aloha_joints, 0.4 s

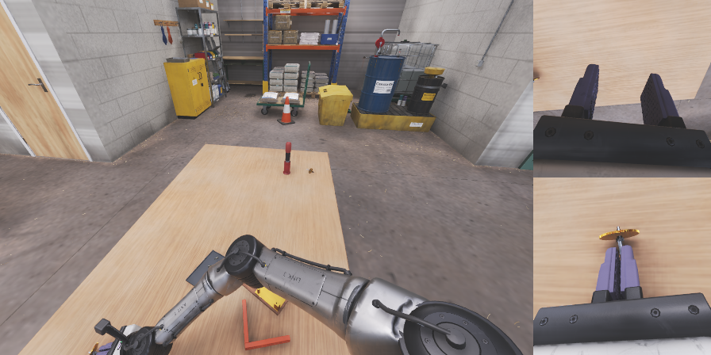R joints 66 20 -109 69 -14 -28 -73, 679 -55 28, 80 38 -47, 43 -90 1, 3. L joints 90 56 -87 119 91 -92 63, 449 251 285, 0 0 -100, 0 100 0, 50. Torso joints 345. Base. Head -64 35. Camera 199 -79 752, 36 -73 -57, -90 -45 0
[1.567, 0.977, -1.521, 2.084, 1.590, -1.614, 1.107, 0.53, 1.160, 0.342, -1.906, 1.207, -0.250, -0.489, -1.281, 0.04, 0.345, 0.000, 0.000, 0.000, -1.109, 0.611]

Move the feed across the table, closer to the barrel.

[1.568, 0.978, -1.521, 2.084, 1.590, -1.614, 1.107, 0.53, 1.142, 0.335, -1.895, 1.186, -0.271, -0.481, -1.273, 0.01, 0.345, 0.000, 0.000, 0.000, -1.108, 0.611]
